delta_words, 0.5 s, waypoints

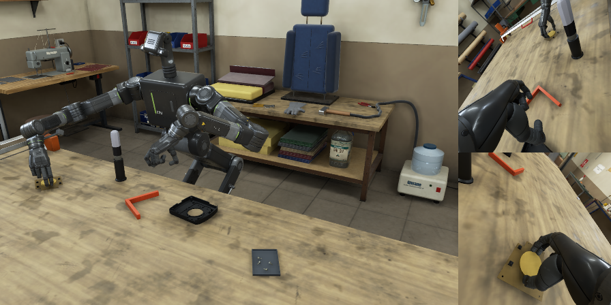R -769 711 1425, 0 100 1, 48 1 -88, 53, tips 15 11 125, 24 79 125, 6 80 126, -10 41 59, -21 41 54. L -259 599 1296, 0 100 0, 97 0 23, 31, tips 16 -15 108, 16 -79 108, 6 -43 74, -10 -40 66, -21 -39 60. Base. Camera 734, -1 39 92, 100 2 0

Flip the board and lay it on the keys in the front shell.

R right 56 near 35 ccw 15 close 15t500506500i500497500m500497500r500500500l500500500 L right 0 tipaway 0 open 1t500500501i500500500m500500500r500500500l500500500 B500500500
